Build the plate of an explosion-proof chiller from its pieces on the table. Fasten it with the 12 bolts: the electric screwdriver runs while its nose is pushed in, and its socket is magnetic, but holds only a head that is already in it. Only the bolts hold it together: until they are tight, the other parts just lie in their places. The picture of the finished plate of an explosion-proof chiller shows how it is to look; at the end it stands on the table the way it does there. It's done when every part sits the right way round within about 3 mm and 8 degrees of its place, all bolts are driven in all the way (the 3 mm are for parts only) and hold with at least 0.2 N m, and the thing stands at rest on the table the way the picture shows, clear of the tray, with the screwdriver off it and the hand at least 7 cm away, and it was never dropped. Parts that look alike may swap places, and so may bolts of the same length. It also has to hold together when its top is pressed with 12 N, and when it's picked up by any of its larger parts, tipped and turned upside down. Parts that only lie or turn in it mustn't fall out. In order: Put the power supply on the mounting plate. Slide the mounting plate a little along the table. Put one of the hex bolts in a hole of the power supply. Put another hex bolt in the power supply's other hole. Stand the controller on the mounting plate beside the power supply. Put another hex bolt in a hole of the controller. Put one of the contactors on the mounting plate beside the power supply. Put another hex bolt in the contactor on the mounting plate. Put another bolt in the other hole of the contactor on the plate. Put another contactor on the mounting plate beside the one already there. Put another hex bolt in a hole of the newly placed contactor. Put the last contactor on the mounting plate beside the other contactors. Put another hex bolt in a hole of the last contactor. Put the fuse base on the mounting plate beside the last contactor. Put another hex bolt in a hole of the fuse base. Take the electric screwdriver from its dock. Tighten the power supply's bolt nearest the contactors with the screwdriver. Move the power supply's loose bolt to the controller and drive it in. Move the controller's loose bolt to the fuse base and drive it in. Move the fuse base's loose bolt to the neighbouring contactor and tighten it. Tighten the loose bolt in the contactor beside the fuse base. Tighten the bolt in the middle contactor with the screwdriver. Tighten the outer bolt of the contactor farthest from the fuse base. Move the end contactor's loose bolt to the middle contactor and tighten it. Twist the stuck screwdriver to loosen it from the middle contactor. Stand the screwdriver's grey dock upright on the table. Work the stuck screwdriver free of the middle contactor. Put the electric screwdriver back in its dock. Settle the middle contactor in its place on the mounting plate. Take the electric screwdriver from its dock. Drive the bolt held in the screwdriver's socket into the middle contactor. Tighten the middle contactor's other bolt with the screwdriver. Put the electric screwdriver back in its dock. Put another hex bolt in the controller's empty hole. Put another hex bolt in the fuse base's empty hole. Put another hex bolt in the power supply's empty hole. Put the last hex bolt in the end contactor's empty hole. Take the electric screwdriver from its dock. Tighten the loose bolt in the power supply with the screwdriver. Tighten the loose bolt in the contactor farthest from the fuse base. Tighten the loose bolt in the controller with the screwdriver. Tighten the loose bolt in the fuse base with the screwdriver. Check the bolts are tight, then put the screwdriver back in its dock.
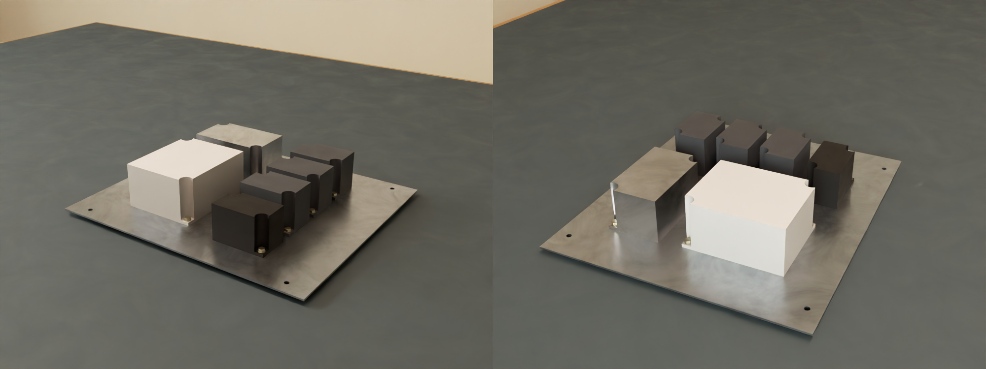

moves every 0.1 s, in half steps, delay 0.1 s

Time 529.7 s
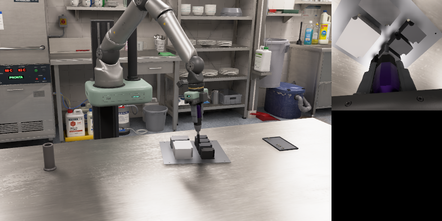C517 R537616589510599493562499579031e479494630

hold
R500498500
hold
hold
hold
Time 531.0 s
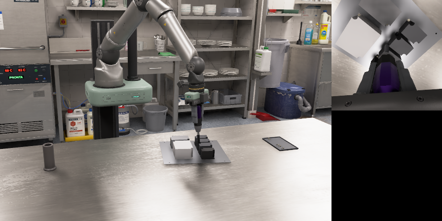C517 R537616588509599493562499579031e479495629

R502506499
R500508500
R500508500
R500508500
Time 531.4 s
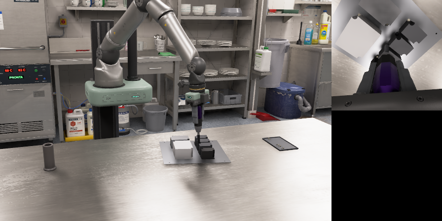C517 R538617588509599494562499578031e480495629

R500508500
R500510500
hold
hold
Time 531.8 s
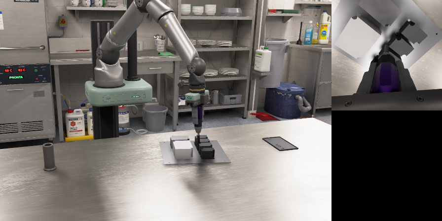C517 R538617588509599494562499578031e480496628

hold
hold
hold
hold
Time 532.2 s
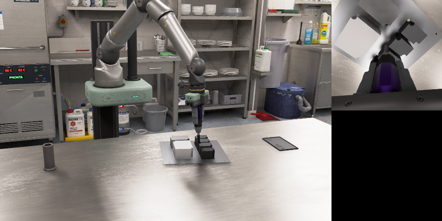C517 R538617588509599494562499579031e480496628

hold
R500508500
hold
R500508500
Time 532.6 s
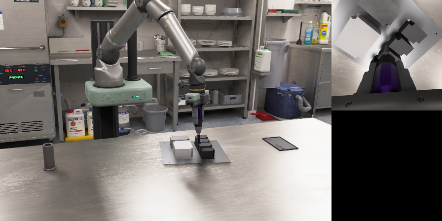C517 R538617588509599494562499578031e480496628

hold
hold
R499508498
hold
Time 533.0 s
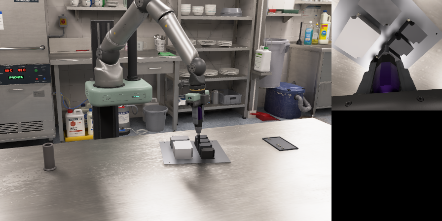C517 R538617588509599494562499579031e480496628

hold
R499508498
R499510498
hold
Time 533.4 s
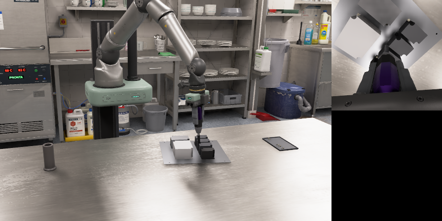C517 R538617588509599494562499579031e480496628

hold
hold
hold
R500510500
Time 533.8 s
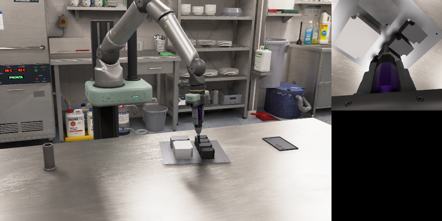C517 R538618588509599494562499579031e480496628

hold
R499510498
hold
hold
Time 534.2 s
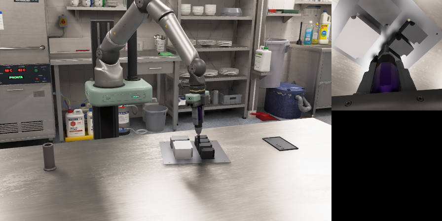C517 R538618588509599494562499579031e480496628

hold
hold
hold
hold
